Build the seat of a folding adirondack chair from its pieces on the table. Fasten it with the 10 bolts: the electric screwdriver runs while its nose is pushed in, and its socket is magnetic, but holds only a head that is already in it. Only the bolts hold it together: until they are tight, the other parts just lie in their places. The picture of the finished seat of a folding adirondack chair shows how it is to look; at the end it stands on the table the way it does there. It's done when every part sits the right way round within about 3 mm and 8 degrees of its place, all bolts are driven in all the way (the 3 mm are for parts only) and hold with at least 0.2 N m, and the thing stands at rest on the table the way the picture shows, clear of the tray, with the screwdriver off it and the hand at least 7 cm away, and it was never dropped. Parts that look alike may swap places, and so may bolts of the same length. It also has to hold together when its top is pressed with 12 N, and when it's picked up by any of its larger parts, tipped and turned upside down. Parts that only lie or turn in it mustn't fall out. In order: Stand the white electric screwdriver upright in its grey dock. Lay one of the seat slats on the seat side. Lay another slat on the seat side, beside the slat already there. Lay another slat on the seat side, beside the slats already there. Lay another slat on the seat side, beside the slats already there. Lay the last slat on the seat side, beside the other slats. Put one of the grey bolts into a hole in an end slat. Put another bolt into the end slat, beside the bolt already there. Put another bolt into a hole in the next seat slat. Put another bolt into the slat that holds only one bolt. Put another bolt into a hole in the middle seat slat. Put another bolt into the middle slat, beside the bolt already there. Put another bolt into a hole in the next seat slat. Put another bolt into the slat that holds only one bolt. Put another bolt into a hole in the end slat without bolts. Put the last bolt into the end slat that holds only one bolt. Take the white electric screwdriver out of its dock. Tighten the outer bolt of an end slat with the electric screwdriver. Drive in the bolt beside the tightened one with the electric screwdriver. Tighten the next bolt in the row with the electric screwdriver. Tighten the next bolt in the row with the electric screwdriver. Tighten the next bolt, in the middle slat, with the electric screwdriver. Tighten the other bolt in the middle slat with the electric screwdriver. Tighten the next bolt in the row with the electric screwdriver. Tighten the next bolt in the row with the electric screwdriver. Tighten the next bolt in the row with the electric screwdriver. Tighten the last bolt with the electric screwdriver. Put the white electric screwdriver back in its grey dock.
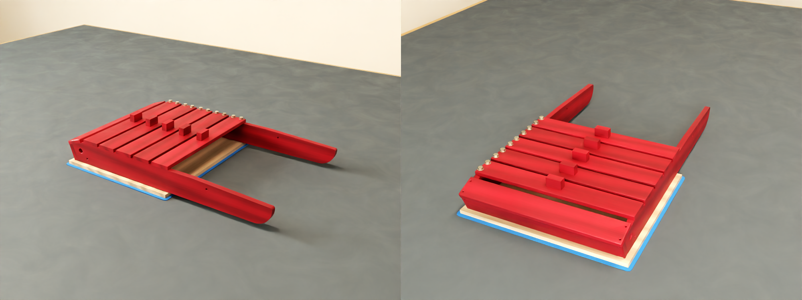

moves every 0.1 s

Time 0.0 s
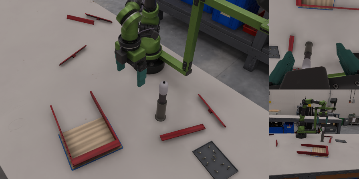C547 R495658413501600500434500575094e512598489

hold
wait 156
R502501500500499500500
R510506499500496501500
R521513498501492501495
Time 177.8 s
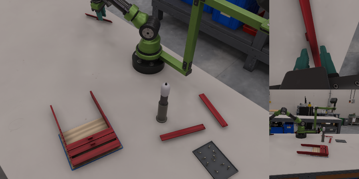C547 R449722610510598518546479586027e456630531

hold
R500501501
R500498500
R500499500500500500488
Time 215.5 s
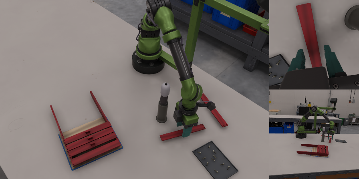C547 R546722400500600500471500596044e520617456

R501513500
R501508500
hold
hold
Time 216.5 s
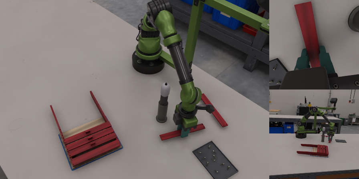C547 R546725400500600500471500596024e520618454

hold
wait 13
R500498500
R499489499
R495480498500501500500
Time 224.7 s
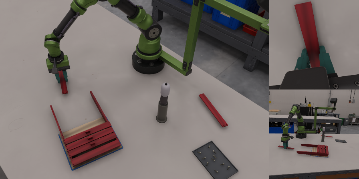C547 R411725477500600500595500530024e468616490

hold
R500503500500500500500
hold
hold
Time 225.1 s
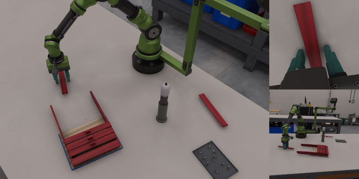C547 R411726477500600500595500530044e467616489

R500498500
R500492500
R500486499
R500482498
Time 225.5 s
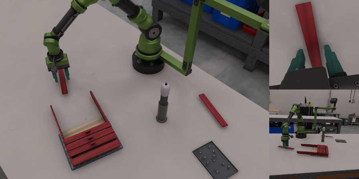C547 R411722476500600500595500530044e469615490

R501479494500500500505
R504476483
R506476474500500500506
R507480473
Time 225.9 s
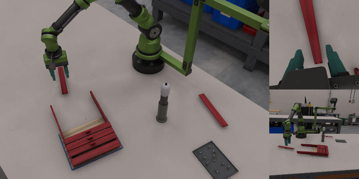C547 R413712468500600499595500530050e474611489

R506485479
R503492489
R501498497
hold
hold
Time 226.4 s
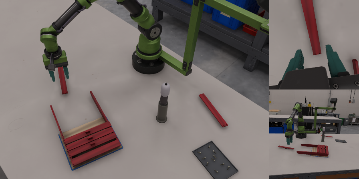C547 R414709464500600499595500530050e476610487

hold
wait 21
R501501501499500503503
R503504503497500510500
R506506505494500517489
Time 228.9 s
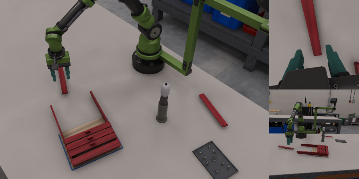C547 R415711465490599496595510530053e479608488

R509507507492500523500
R510507508492500527478
R510507508492500528500
R509506507491500527500
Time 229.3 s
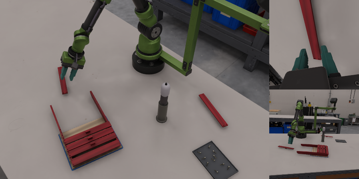C547 R420714469453587485583549525031e490602492

R507505506491500526500
R504504506493500525493
R500507504495500519500
R495511500497499511497
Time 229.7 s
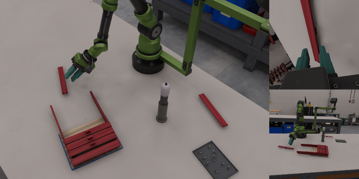C547 R421717471429567478564574519021e488604488

R490513498498499505500
R487512497
R488510496500500501500e489511488
R489507496500500501495
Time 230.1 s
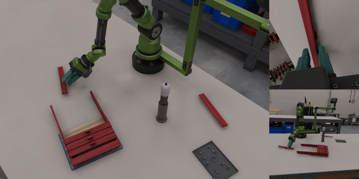C547 R416722470427564477561577519016e480610482

R491505497500500500500
R493504498500500499496
R494502498500500500500
R495500498
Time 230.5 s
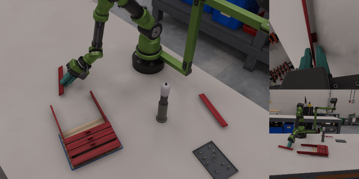C547 R413723469427564477562577519012e478612481

hold
R499500499500500500488
hold
hold
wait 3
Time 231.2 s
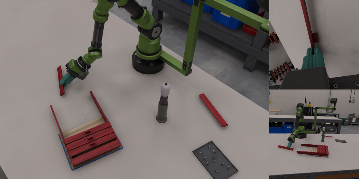C547 R413723468427564477561577519004e478612481

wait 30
R500499500
R500490500
R501480500500501499500
R503479501501505491500
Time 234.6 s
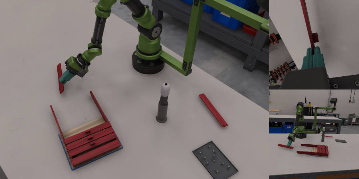C547 R413718469428566478564575518004e482609483

R507485503502510481500
R511490505502513474500
R514494505501514470500
R515498504500514469500
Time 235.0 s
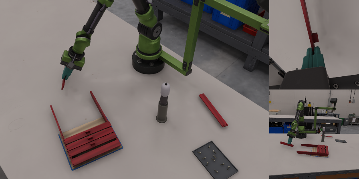C547 R418714470456589490589545504004e492603488

R516500504500514469500
R517501504499514468500
R517501503497514468500
R518501502496514468500
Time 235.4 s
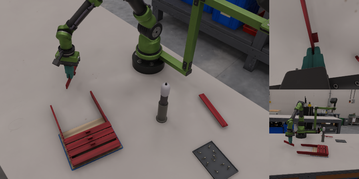C547 R424714471499600492599499484004e485606486

R518501501495513468500
R518501500493513469500e465519505
R518501499492513469500
R516502499491513469500
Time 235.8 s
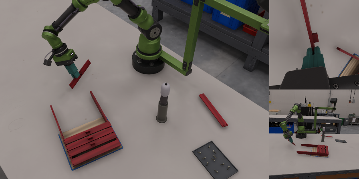C547 R432714471541588478583454469004e471614487

R515504498490513470500
R513505498489513472500
R510506498489512475500
R507509500492508483500
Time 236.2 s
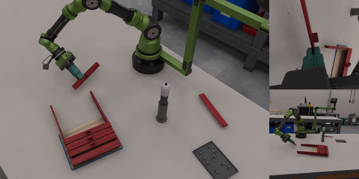C547 R436717471565562457552422467004e457626493

R505514501496503492500
R502516501499501498500
R501515501
R500510501
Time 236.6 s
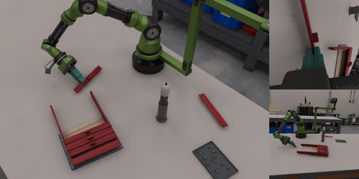C547 R437723471567559454549419468004e452632494

hold
R500501500
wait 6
R500500500500500500514
R500499499500500500510
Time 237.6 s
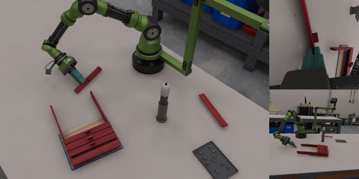C547 R437723471567559454549419468004e452632494

R501499498
R502499498
R501499500
R499499501
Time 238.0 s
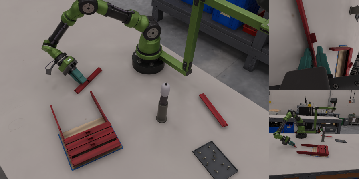C547 R438723471567559454549419468014e452632493

R495499502
R491500505
R489498508
R489492508
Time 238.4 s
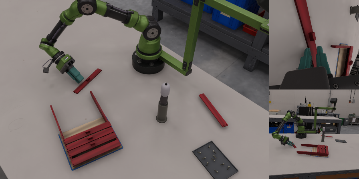C547 R434722473567559454549419468014e451633495

R491488507498497502500
R496489505493491506500
R500492502489485511500
R503496501486480515500
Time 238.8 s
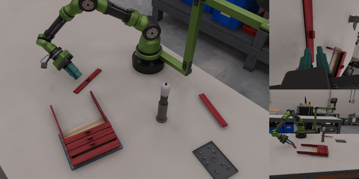C547 R433718475567562458562423486014e452631497

R503499501484477516505
R503500502483475516500
R503500501483475516500
R503499501484475515500
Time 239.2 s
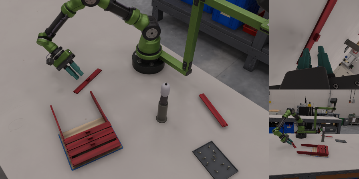C547 R434718475565568466576443529019e455627500

R504499501484475515500
R503499501484474514500
R503499501485473514504
R503499501485473513500
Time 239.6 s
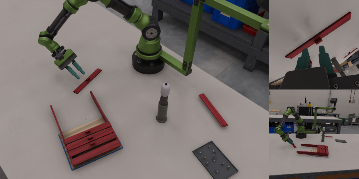C547 R436717476560575474566470569023e458623502

R504499501485473512500
R504499500486473512500
R504499501486472512504
R503499501486472512500
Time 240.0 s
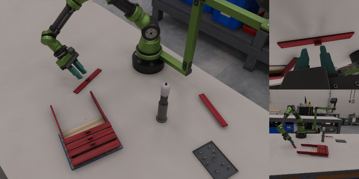C547 R437717476555581482535498594027e461619503

R502499502486471511500e507492509
R502499502487471510500
R502499501488471510504
R503499501488470510500
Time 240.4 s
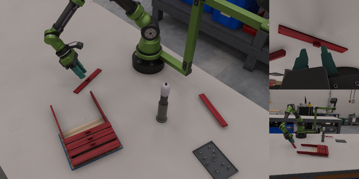C547 R438716477548587488490519598031e464616506

R504499501488470510500
R503500501489470509500
R503500500489470509504
R503499501490469509500
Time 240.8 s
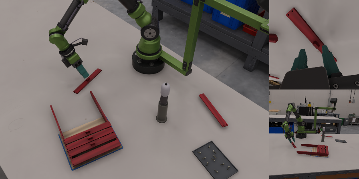C547 R440716477539592493445530578035e468612508

R502498501491469508500
R502499500491469508500
R502499500491469508503
R502498500492468508500
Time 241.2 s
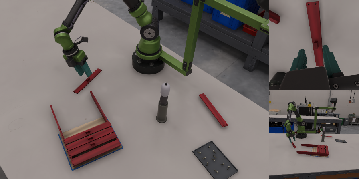C547 R441716478530595497413529540038e472609510

R502498500493468508500
R502499500494468507500e508495507
R502499501494468507500
R501499501494468507500
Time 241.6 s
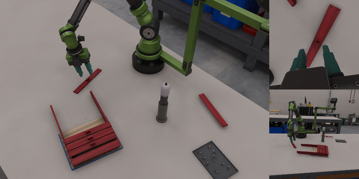C547 R441715478520598500402519492038e476607512

R501499500495468507500
R502499499496468507500e512493496
R502499500496467507500
R502499500497467507500
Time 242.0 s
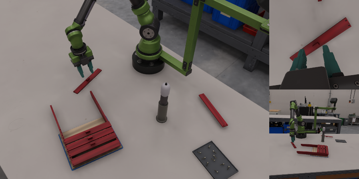C547 R442715478509600500417507445038e481604512

R502499500498470506500e513494496
R502499500499476505500
R501499501499482504500
R500499500499487503500
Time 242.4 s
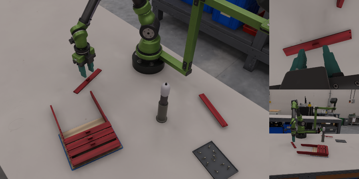C547 R443715478501600500439501421038e485602511

R500499499499491502500
R500500500500495501500
hold
hold
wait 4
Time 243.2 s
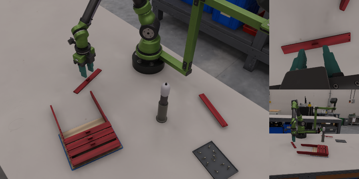C547 R443715478500600500445500417038e486602511

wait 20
R500500500500500500495
R499506500
R497514500500498500494
R497518500500498500504
R499517500500498500500
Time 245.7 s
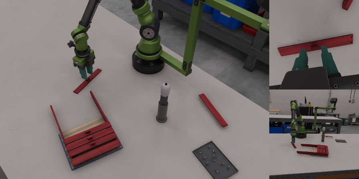C547 R442719478500600500446500416032e481604511

R500515501
R500514500
R500510500
hold
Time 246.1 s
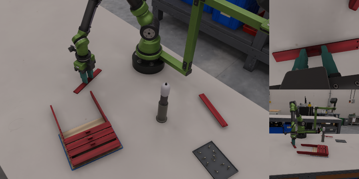C547 R442725478500600500447500415032e476606511

hold
R500500500500500500468
hold
hold
hold
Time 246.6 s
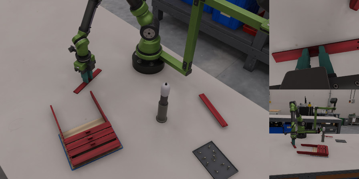C547 R442725478500600500447500415018e476606511

hold
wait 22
R500492500
R501481500
R501469494500501500500
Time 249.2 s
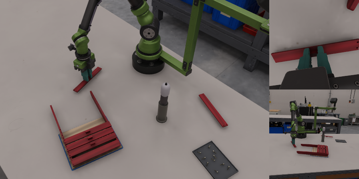C547 R442722478500600500447500415017e480605511

R501460486500503500500
R502464474500505500500
R502476462499507500500
R503486453499509500500
